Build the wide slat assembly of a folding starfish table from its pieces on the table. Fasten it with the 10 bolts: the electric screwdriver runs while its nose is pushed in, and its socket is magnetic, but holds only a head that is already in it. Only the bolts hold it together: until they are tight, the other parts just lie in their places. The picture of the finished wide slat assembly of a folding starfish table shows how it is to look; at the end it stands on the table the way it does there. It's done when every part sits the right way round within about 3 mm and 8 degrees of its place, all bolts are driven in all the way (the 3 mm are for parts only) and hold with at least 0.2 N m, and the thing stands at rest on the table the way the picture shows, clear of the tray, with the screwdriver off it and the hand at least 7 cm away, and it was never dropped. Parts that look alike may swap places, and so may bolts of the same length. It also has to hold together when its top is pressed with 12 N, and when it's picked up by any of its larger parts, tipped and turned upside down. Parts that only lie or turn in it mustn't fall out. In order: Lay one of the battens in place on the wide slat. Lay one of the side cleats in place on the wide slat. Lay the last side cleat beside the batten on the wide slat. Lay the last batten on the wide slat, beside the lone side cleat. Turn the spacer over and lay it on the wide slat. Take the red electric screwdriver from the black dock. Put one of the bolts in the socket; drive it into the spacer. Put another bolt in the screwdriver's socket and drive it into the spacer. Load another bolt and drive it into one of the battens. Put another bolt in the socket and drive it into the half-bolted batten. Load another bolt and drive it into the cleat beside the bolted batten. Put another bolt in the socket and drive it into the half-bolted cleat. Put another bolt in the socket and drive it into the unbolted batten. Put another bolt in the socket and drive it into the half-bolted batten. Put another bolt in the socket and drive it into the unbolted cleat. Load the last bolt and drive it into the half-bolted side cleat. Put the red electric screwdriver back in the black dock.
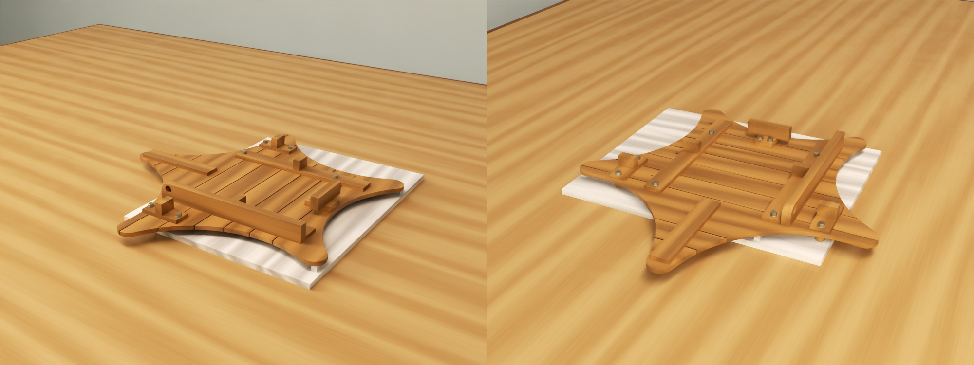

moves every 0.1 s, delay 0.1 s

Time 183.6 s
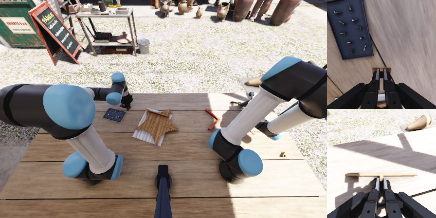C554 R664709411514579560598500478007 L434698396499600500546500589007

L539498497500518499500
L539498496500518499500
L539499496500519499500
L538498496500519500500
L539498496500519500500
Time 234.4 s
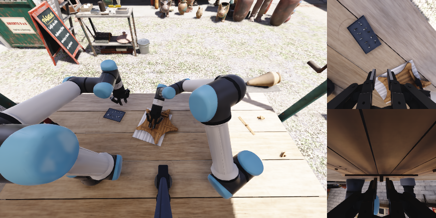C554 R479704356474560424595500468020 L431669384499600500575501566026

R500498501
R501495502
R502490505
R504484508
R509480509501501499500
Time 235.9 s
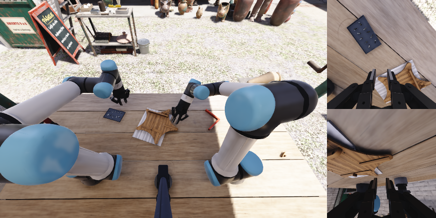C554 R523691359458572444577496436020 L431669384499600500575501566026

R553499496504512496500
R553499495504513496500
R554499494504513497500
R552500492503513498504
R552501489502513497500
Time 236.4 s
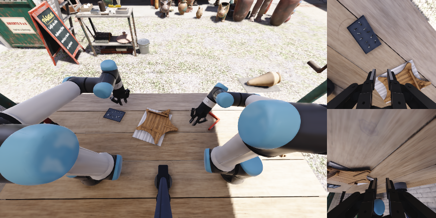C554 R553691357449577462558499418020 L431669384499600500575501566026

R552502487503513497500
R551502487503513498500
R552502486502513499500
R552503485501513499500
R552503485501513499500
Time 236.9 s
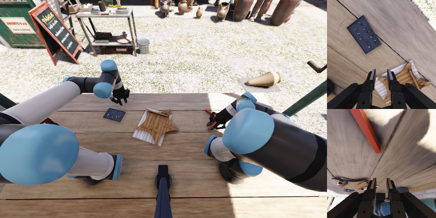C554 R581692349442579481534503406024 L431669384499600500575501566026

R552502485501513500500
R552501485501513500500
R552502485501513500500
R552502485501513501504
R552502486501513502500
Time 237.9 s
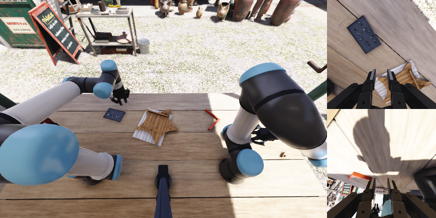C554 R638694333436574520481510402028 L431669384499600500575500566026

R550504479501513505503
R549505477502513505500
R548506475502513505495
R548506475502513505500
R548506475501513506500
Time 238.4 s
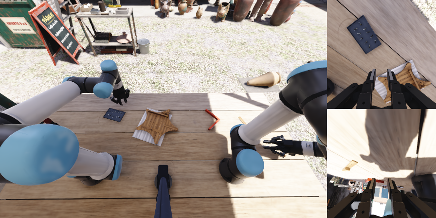C554 R668697319437566540454510412026 L431669384499600500575501566026

R549506475501513506500
R548506475502512507500
R548506475503512507500
R547506475503512507500
R544505477502512507500
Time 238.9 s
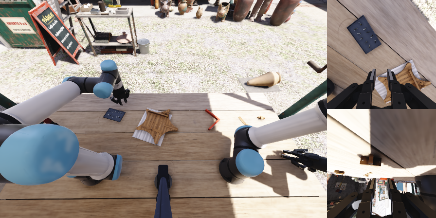C554 R692700307440558555436505424026 L431669384499600500575501566026

R538505480502510507500
R529504485502507505500
R520503489501505504500
R511501495501503502500
hold
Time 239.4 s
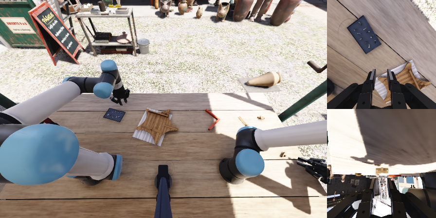C554 R708702298443550565425500434026 L431669384499600500575501566026

R501500500
hold
hold
R500500500
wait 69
R498501502
R495503504
R490506508
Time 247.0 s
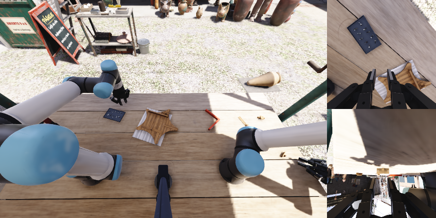C554 R708702299443550565425500434026 L431669384499600500575501566026

R486509512500499501500
R485510514
R487509513
R490507510500500500500
R492506508
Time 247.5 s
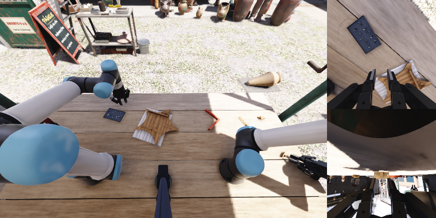C554 R702706304442549565425500433026 L431669384499600500575501566026

R495504506
R497502504
R499501501
R500501500500500500474
hold
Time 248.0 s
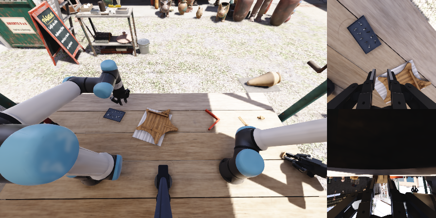C554 R699709307442549565425500433026 L431669384499600500575501566026

hold
hold
hold
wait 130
R500498500
R500495500
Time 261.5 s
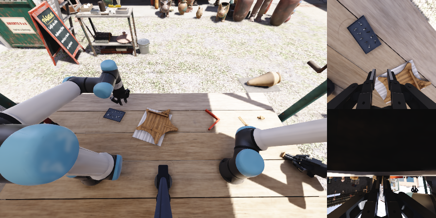C554 R699709307442549565425500433007 L431669384499600500575501566026

R498489502500500499500
R496484506501500498500
R492479513502499497500
R487476520503498495500
R481474528503497492500
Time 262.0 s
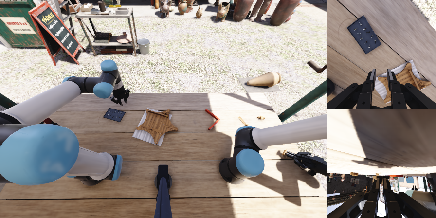C554 R697702310443549565426503433007 L431669384499600500575501566026

R476474534504497491500
R474474537504496490500
R474474538504496490500
R473474539505496490500
R473475539505496490500
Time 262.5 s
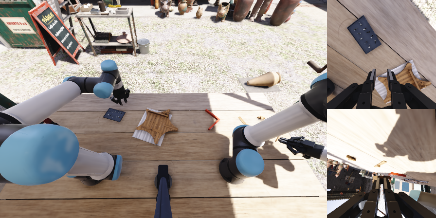C554 R684688329448555565432520429007 L431669384499600500575501566026

R473475539504496489500
R474474539504496489500
R474474539504495490500
R473474540504495490500
R473474539504496489500
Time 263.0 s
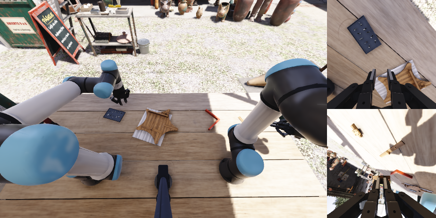C554 R669674350454561565445537425007 L431669384499600500575501566026

R474474539504496489500
R474474540504495489500
R474475539504495490500
R472476536504495490500
R470478533503495489500
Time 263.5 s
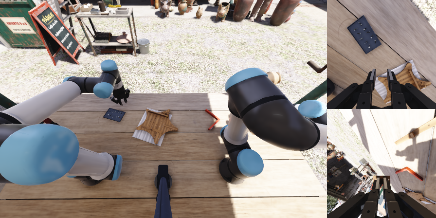C554 R654660372460565564461552424007 L431669384499600500575501566026

R465483527503495489500
R459489520503495489500
R454495512503495490500
R449499506503494490500
R448503503503494489500
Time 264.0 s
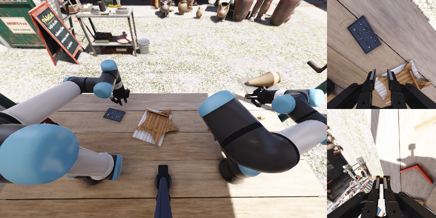C554 R633652384467570564481561423007 L431669384499600500575501566026

R447504503502494489500
R446503502501494490500
R447503502501494490500
R446503502501493489500
R446503502501493490500
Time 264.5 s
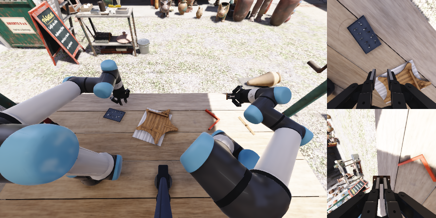C554 R601654386475574562505565424007 L431669384499600500575501566026

R446503502501494490500
R447503502502494490500
R447503502501493490500
R446503502501493490500
R446503502501493490500
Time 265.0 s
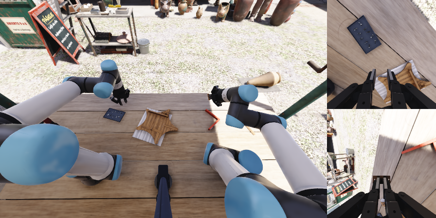C554 R574656386482578560525563427007 L431669384499600500575501566026

R446504502500493490500
R446503502500493490500
R446503502500492491500
R446504501499492491500
R446504501499492491500
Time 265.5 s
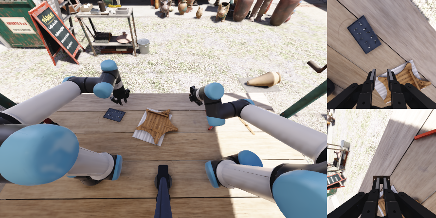C554 R545658387489580559546556431007 L431669384499600500575501566026

R449506498499492491500
R453509493499492491500
R459513484499492491500
R465518476499492491500
R471523468498492491500
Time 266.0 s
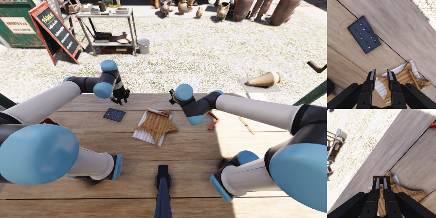C554 R518662384497583556565544438007 L431669384499600500575501566026

R474526463498492491500
R476527460498493491500
R476527460497493491500
R477527460497492491500
R476528460497492491500
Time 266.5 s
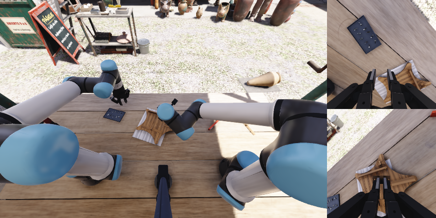C554 R502677362505585553581528448007 L431669384499600500575501566026

R477528461496492491500
R477528461496492491500
R479527465496492492500
R483528471496493492500
R489526480496493493500
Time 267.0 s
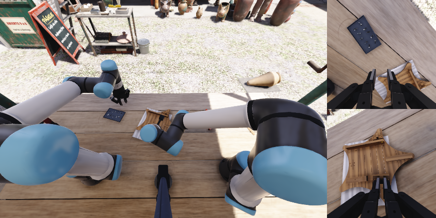C554 R491691343511586550590512459007 L431669384499600500575501566026

R494524488497494493500
R497517495498496496500
R499511499498497498500
R500505500499498499500
R500502500
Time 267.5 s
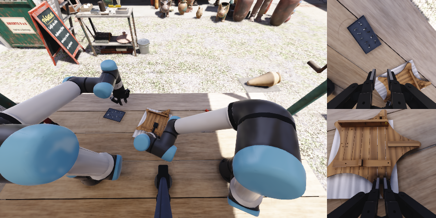C554 R487702336516587547595500468007 L431669384499600500575501566026

hold
hold
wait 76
R500502501
R501504502500501500500
R501505502
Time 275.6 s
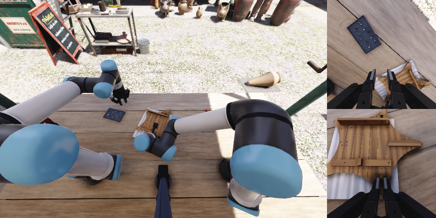C554 R487703337516587547595500468007 L431669384499600500575501566026

R500504501
R500505500
hold
hold
hold
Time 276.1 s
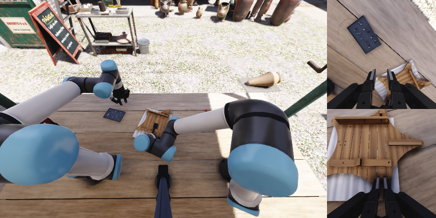C554 R487704337517586547594500467007 L431669384499600500575501566026

hold
R500502501
hold
R500503501
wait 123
R501502501
R501501501
hold
R500501501500500500514
hold
hold
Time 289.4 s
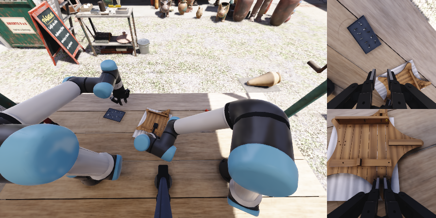C554 R487704337516587547594500467015 L431669384499600500575501566026

hold
R500499499
R500496499
R500492498
R499485496
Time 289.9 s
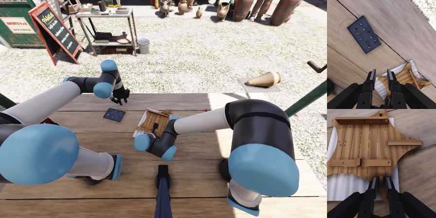C554 R488703337516587547594500467021 L431669384499600500575501566026

R501480495
R507477496499501501500
R516477498498503501500
R528481502498504502500
R538486505498505503500
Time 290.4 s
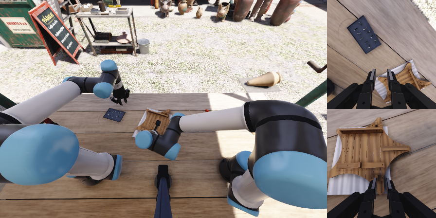C554 R492692335516588546594501465021 L431669384499600500575501566026

R546490507497506504500
R550491509497507504500
R552492509497507504500
R552493509496507504500
R552493510496507504500
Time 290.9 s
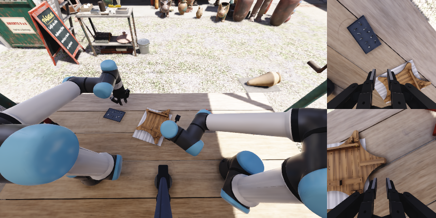C554 R519687339513591539589507454021 L431669384499600500575501566026

R552494510497507503500
R552495509497508503500
R552497509497508503504
R553499510496507502500
R554500510496507502500
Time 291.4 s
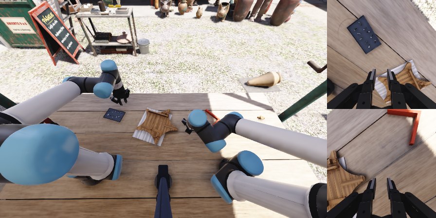C554 R547684345510594531581511443024 L431669384499600500575501566026

R554500509497508502500
R553501509497508502500
R553501510496508503500
R553500510496508503500
R553500509496507502500
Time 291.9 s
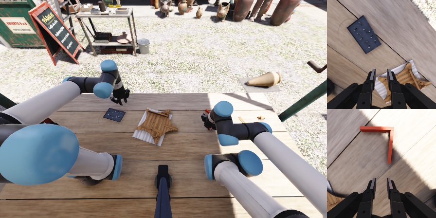C554 R576685350507597524572512431025 L431669384499600500575501566026

R553501509496507502500
R553501510496508502500
R552502510496508502504
R553504509496508502500
R552506509497507502497
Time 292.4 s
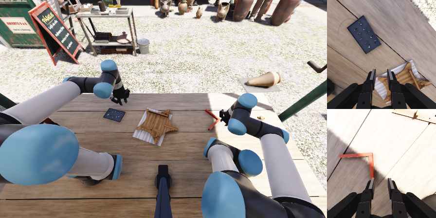C554 R605686356504599515561510421028 L431669384499600500575501566026

R552507509497507501500
R552508509496508501500
R552510509495508501500
R552510510496507501500
R552510510496507501500
